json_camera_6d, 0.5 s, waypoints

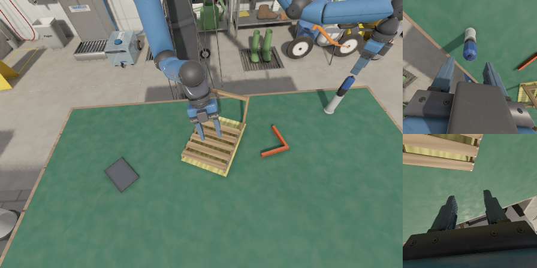R 33 1 694, 28 81 52, 96 -20 -21, 50. L 644 -272 800, 5 57 82, -74 58 -35, 56. Base. Camera 802, -6 -58 -81
{"right": {"position": [0.033, 0.001, 0.694], "rotation": [0.066, -0.560, 0.826, 0.958, -0.196, -0.210], "gripper": 0.050}, "left": {"position": [0.644, -0.272, 0.800], "rotation": [0.674, 0.587, -0.449, -0.737, 0.578, -0.351], "gripper": 0.056}, "base": [0.000, 0.000, 0.000]}

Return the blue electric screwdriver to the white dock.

{"right": {"position": [0.034, 0.002, 0.694], "rotation": [0.066, -0.563, 0.824, 0.958, -0.195, -0.210], "gripper": 0.050}, "left": {"position": [0.644, -0.274, 0.799], "rotation": [0.667, 0.588, -0.456, -0.742, 0.576, -0.343], "gripper": 0.056}, "base": [0.000, 0.000, 0.000]}
